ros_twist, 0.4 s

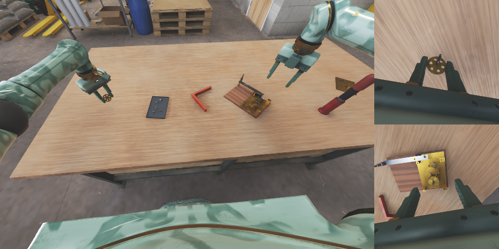R 580 -431 171, 3 0 -100, -73 -68 -2, 70. L 645 345 70, 0 0 -100, -80 60 0, 36. Base. Camera 173 -6 510, 54 -5 -84, -9 -100 0

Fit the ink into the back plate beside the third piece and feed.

right_twist: {linear: {x: 0.000, y: 0.001, z: 0.000}, angular: {x: 0.00, y: 0.00, z: 0.00}}
right_gripper: {position: 0.070}
left_twist: {linear: {x: 0.000, y: 0.001, z: 0.000}, angular: {x: 0.00, y: 0.00, z: 0.00}}
left_gripper: {position: 0.026}
cmd_vel: {linear: {x: 0.020, y: -0.110}, angular: {z: 0.000}}
